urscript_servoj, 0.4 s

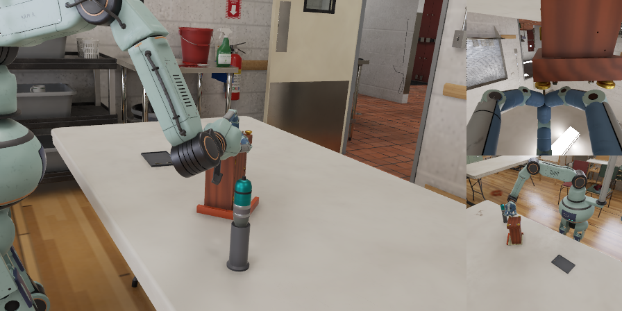R joints 54 66 81 87 94 151, 513 -303 226, 76 65 -3, -55 66 51, 1, tips 0 -8 132, 7 5 132, -7 4 132. Torso joints 321. Base. Camera -50 -1214 494, 50 81 -29, 86 -51 6
servoj([0.9411, 1.1500, 1.4159, 1.5135, 1.6319, 2.6358])
rq_move(254)
set_thumb([0.000, -0.008, 0.132])
set_index([0.007, 0.005, 0.132])
set_middle([-0.007, 0.004, 0.132])
set_torso([0.321])
set_base([0.000, 0.000, 0.0000])

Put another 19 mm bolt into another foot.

servoj([0.9438, 1.1302, 1.4282, 1.5117, 1.6338, 2.6434])
rq_move(255)
set_thumb([0.000, -0.007, 0.132])
set_index([0.005, 0.004, 0.131])
set_middle([-0.006, 0.003, 0.131])
set_base([0.000, 0.000, 0.0001])
